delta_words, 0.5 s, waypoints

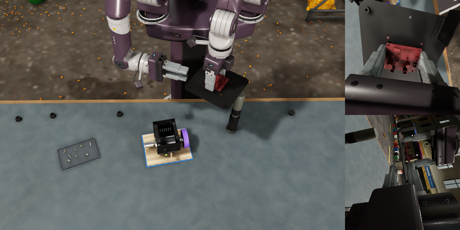R 35 794 758, 94 0 -34, 0 -100 0, 22. L 134 777 714, 1 100 1, 57 -1 82, 62. Base. Camera 1101, 0 81 59, 100 1 0

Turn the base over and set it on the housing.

R right 2 up 1 away 1 tipaway 0 L right 2 up 1 tipaway 0 close 10 B500450501
